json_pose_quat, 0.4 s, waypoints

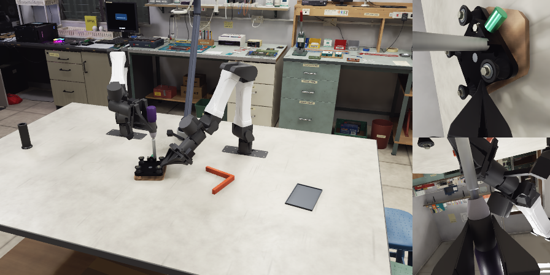R 321 -15 177, 9 98 -16, -100 10 0, 31. L 349 35 42, 63 -49 -60, -47 37 -80, 0. Camera 1578 656 777, -86 -30 -41, -33 94 -1
{"right": {"position": [0.321, -0.015, 0.177], "rotation": [0.478, -0.512, 0.564, 0.436], "gripper": 0.031}, "left": {"position": [0.349, 0.035, 0.042], "rotation": [0.197, -0.390, 0.804, -0.403], "gripper": 0.000}}

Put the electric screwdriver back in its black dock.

{"right": {"position": [0.320, -0.016, 0.177], "rotation": [0.484, -0.513, 0.562, 0.433], "gripper": 0.021}, "left": {"position": [0.348, 0.035, 0.042], "rotation": [0.197, -0.391, 0.804, -0.403]}}
